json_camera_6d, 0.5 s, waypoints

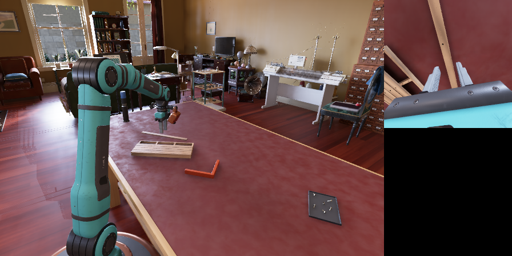R -175 10 1370, 0 92 38, 36 -36 86, 40. Base. Camera 578, 0 -92 -38
{"arm": {"position": [-0.175, 0.010, 1.370], "rotation": [-0.934, -0.136, 0.330, 0.356, -0.356, 0.864], "gripper": 0.040}, "base": [0.000, 0.000, 0.000]}

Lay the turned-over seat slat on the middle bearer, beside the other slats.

{"arm": {"position": [-0.176, 0.024, 1.377], "rotation": [-0.934, -0.136, 0.329, 0.356, -0.363, 0.861], "gripper": 0.037}, "base": [0.000, 0.000, 0.000]}
